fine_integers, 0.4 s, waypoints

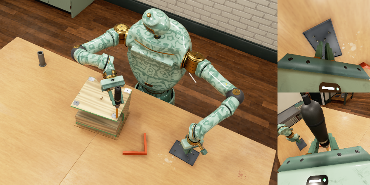R 637 26 334, 59 67 -45, 76 -65 1, 31. L 524 411 33, -3 -2 -100, 74 -68 -1, 10. Camera 1436 442 1442, -61 -24 -75, -45 89 8
63748,2588,33438,-21421,-9842,-13265,3139,52424,41102,3251,28680,12573,-560,951

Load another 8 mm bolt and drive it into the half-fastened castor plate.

63749,2588,32838,-21424,-9943,-13179,2189,52366,41111,3142,28683,12574,-569,975
